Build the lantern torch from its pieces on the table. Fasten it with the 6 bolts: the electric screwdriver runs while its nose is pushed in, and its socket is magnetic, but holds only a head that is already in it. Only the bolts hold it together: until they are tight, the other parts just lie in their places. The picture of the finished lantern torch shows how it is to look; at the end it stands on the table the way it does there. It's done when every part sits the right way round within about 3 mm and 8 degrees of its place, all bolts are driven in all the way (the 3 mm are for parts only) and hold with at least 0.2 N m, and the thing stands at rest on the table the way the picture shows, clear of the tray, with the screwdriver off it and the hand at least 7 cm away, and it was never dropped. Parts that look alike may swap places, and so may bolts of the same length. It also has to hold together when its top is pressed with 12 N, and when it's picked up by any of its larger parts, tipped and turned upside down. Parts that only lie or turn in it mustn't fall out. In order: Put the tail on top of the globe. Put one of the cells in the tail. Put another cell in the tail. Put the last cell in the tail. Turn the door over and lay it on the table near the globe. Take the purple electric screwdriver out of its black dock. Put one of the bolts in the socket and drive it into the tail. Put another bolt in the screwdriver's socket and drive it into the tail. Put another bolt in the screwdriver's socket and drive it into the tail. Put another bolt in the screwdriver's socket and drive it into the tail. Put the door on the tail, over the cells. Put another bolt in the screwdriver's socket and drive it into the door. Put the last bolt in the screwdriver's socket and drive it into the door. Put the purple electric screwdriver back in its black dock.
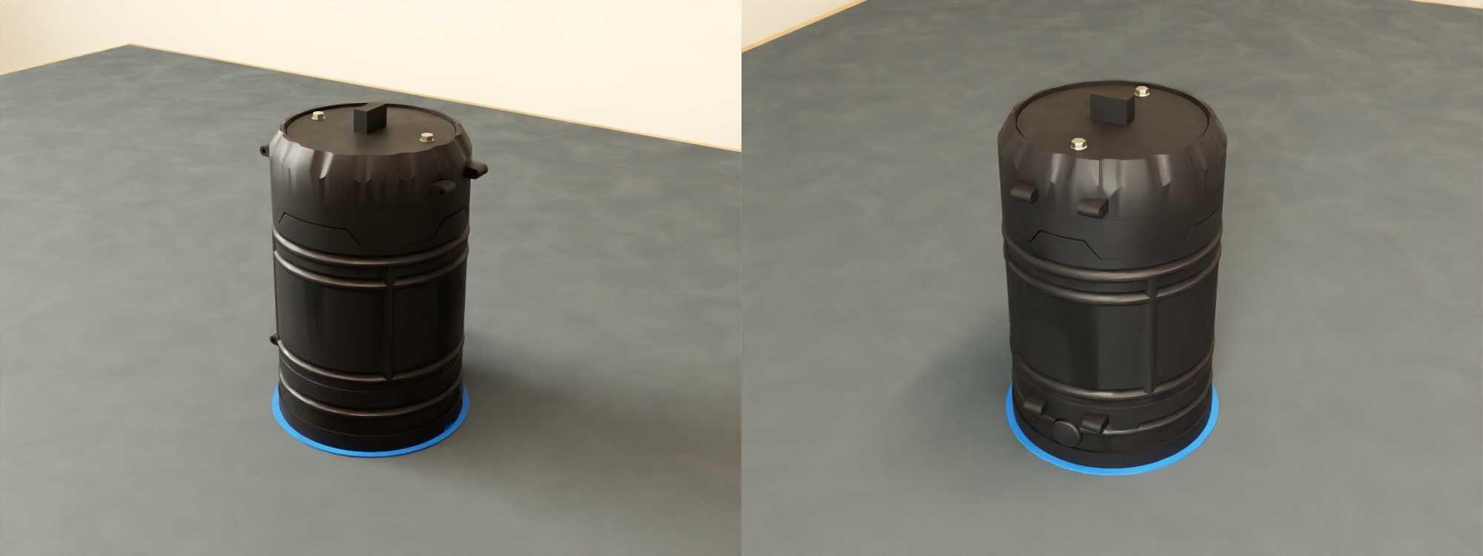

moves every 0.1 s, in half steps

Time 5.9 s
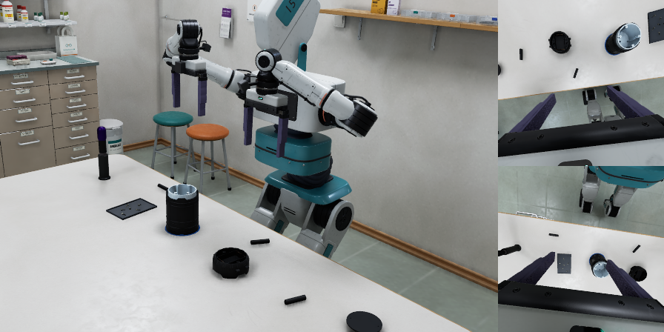C520 R453606682501600499568499426128e434569749 L516619625500600500431500573128e578585599

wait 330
B500500499
R497500506500502500500 L496500501500502500500 B500500490
R493500517500504500500 L482500507500504500500 B500500476
R488500530500508500500 L469500514500508500500 B500500467
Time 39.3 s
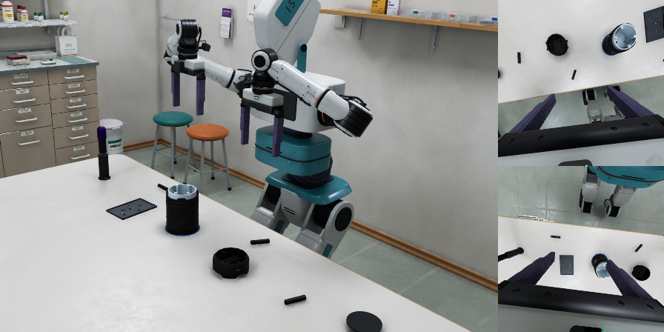C520 R451606687501600499564499423128e435569755 L511619626500600501435499576128e572585599

R488500528500508500500 L473500513 B500500472
R499500504500500500500 L498500502 B502500488
R509500475500494500500 L523500486500496500500 B511500499
R511500465502492500500 L528502481500492500500 B526500502
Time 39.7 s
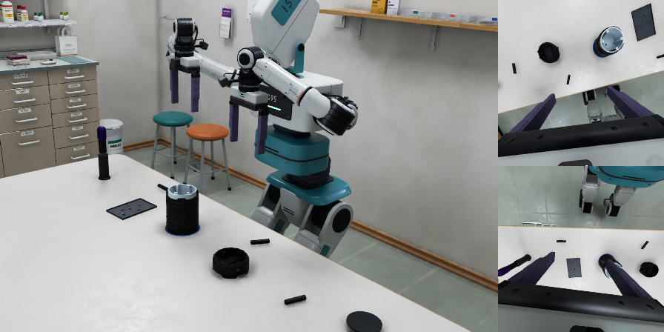C520 R448606693500600498559498419128e434570761 L504618629500600500440500580128e563585597

R503502476 L514502489500494500500 B539500501
R496504489500498498500 L503502494 B546500500
B543500500
B533500500
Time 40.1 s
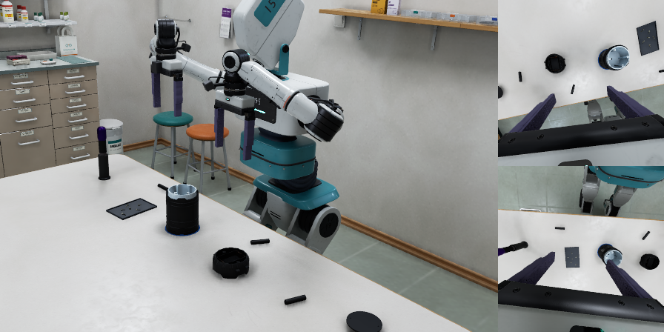C520 R434606678501600499561499421128e420569746 L492619615500600500438500578128e551585585

B516500500
R503498507 L501498504 B503500494
R501498516500504502500 L494498509500502502500 B498500483
R493498523500506502500 L479498512500506500500 B498500476
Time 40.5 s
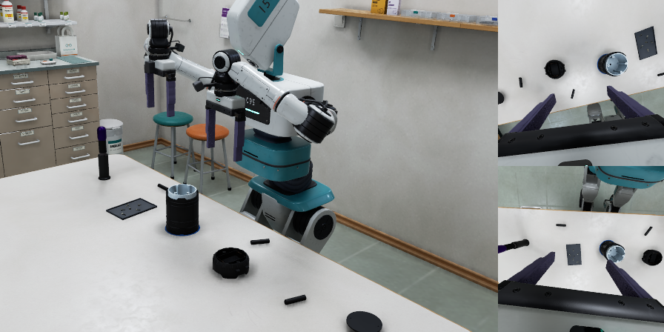C520 R430606679500600499559499419128e418570747 L486619614499600500440499580128e544585582

R490502518500506500500 L478500510 B499500481
R498500502500500498500 L498502502500500500500
R507498483500494500500 L516500489500496502500
R508500477 L521500486500494502500
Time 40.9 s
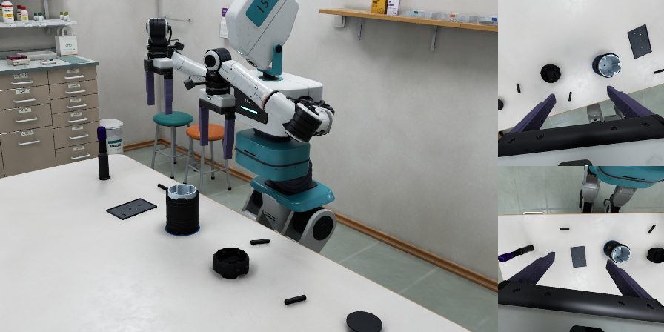C520 R429606684501600499556499417128e419570752 L482619617500600500444500583128e539585583

R503502486500498500500 L512500492500496500500
R501500496500498500500 L504500499
hold
hold
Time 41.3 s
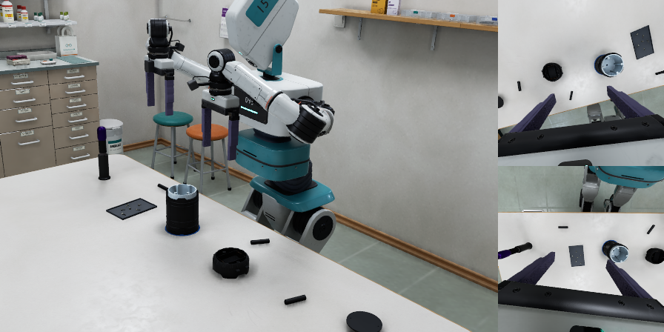C520 R429606682500600499557499418128e419570750 L483619616500600500442500582128e541585582

R500500500
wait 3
R500498500 L500498500
R500488500e500488500 L500488500
R500470500e500470500 L500470500e500470500
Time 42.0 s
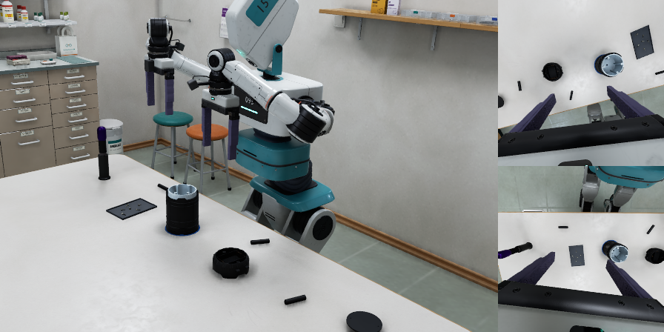C520 R429605682500600499557499418128e419569750 L483618616500600500442500582128e541584582

R500456500e500456500 L500456500e500456500
R502450500e500448500 L500450500e500448500
R500446500e498442500 L500446500e500442500
R500444500e498442500 L500444500e500442498
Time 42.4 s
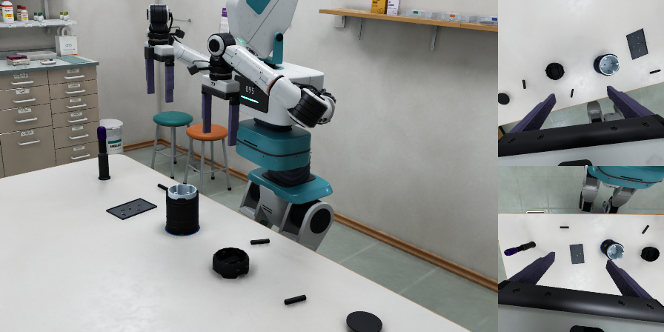C520 R429594682500600499557499418128e420557750 L483606616500600500442500582128e541573582

R500448500e494446501 L500448500e498448498
R500458500e492454500 L500458500e499456496
R500472500e492468500 L500472500
R500488500 L500488500
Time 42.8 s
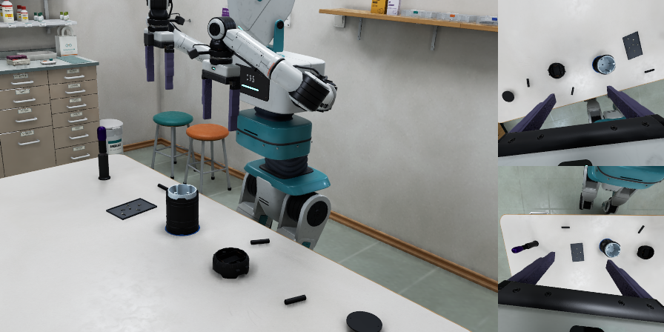C520 R429584682500600499557499418128e419548750 L483597616500600500442500582128e541563582

hold
R498500500
hold
hold
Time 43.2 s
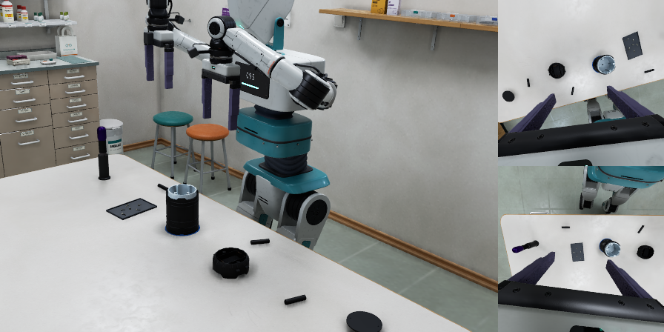C520 R429584682500600499557499418128e419548750 L483597616500600500442500582128e541563582

hold
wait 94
R500502500500500500482 L500502498500498500500
R499510504500504500500e496498511 L501508494500494500500
R498522510498510500465e497496524 L504520491500488500500
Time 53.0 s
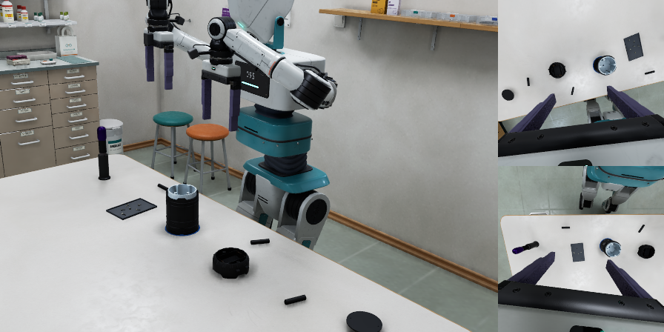C520 R429585682500600499555499416128e419547751 L483598615500600500440500580128e542562582

R499538516498516498500e501496537 L507534485500480500500e526504493
R496554522499524496460e501500547 L507548477500470500496e538498493
R495570526497530495467 L508560469500460500500e546498493
R496584532497536495471 L511574463500456500495
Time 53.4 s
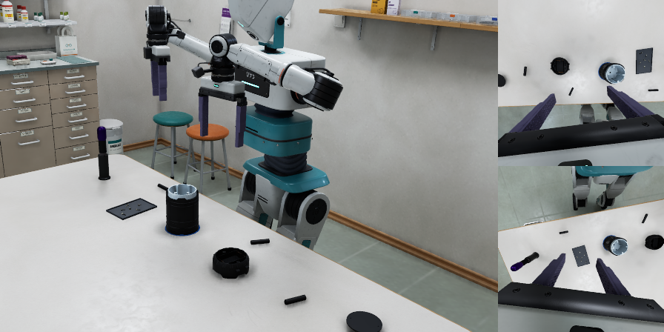C520 R428599688503600497537496407066e418549761 L485610609500600500421500561128e549563581

R495592536497538495500 L512580460500452502505
R495592536497538493485e497544558 L512582458500450502500
R495592536497538493500 L512580460500452500500e536528495
R493592535497538493491 L514582460500452500500
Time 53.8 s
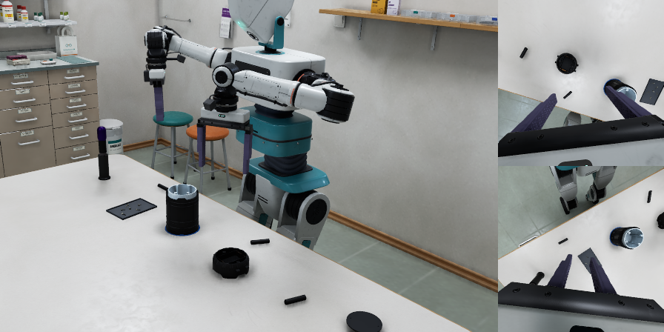C520 R426620696505600493507493401036e417558773 L488628600500600501404499528123e558570579

R493594535497538493500 L514582460498452500500
R495594536499538494500 L514582460500452500500
R496592534499538494500 L512582460500452502500
R496594534497536493500 L514582460500454502500
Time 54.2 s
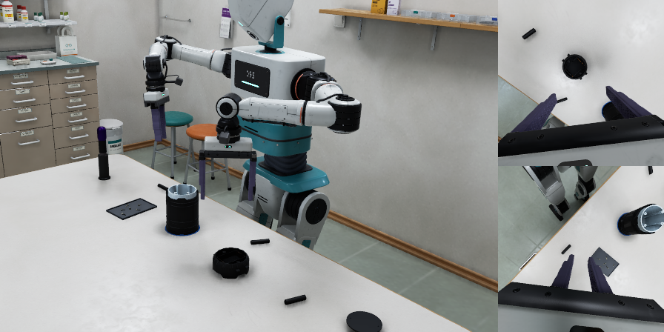C520 R425642704508599490477492403035e419569784 L490647591499600501400499490123e564577579

R494594533499536494500 L514582460500454500500
R494592533500536492503 L513582462498454500500
R494592533500536492500 L513582462498454500500
R495592536500536492500e515524527 L511576463500456502500e504516501
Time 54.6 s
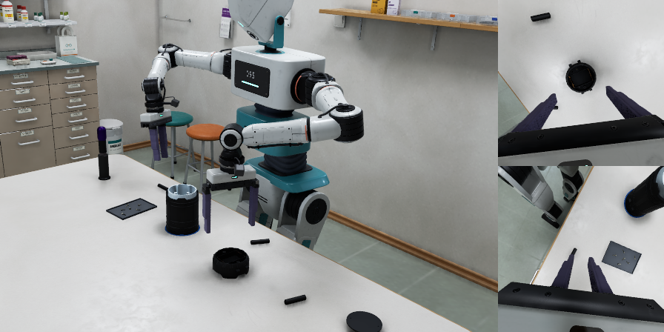C520 R424663711511598487451494413038e422578792 L493666583500600500410500456123e567583579

R496590534500536492500 L510564471500464502500
R494582531499534494496 L507548477500472500500
R495570527501528494500 L505534485500480500500
R496556522501522494500 L502522490498488502500
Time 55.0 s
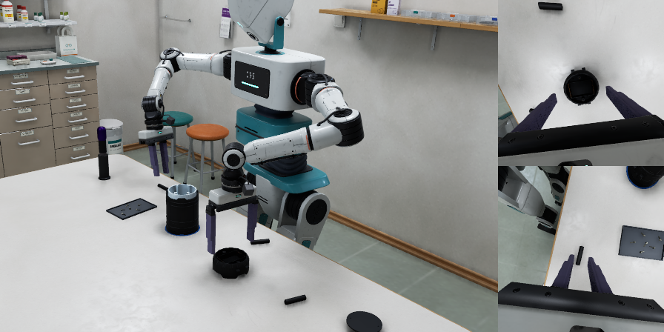C520 R422680718514598484431498428034e424582796 L494676578499600500421499439123e566586579

R497538514501516496500
R498524508500510498500 L500502500500500500500
hold
R500502500
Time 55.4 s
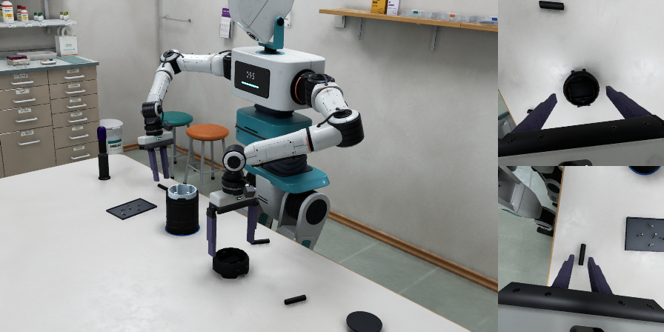C520 R422685720514598484427499432034e424584796 L494677578499600500421499438123e566586579

hold
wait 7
L500504500
L500508500
L500516500
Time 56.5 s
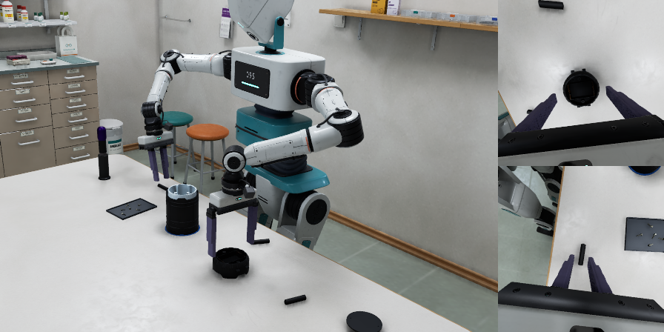C520 R422685720514598483427499432034e424584796 L494677578499600500421499438123e566587579

L500526498
L500534498
L498540500
L498538502
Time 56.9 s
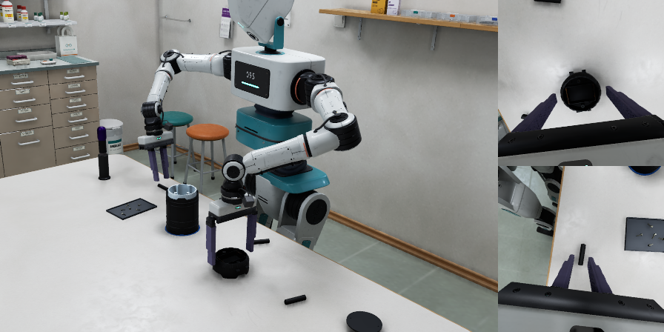C520 R422685720514598484427499432034e424584796 L494685578499600500421499438123e564589579

L500532500
L500522500
L500514500
hold
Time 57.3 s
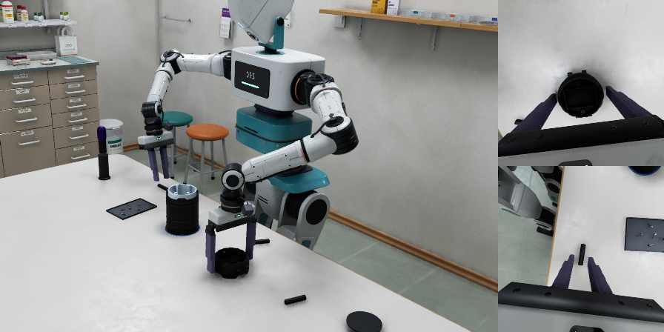C520 R422685720514598484427499432034e424584796 L494690578499600500421499438123e563591579

L502502500
hold
hold
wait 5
L498500500500500500460
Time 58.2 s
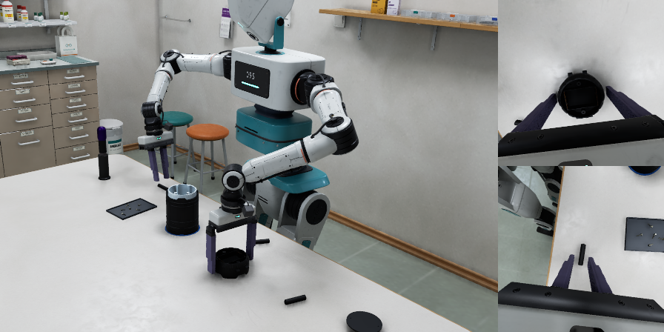C520 R422685720514598484427499432034e424584796 L494690578499600500421499438123e563591579

L498500500500500500460
L500500500500500500460
L500500500500500500460
L500500500500500500490
L500500500500500500490
L500498500500500500490
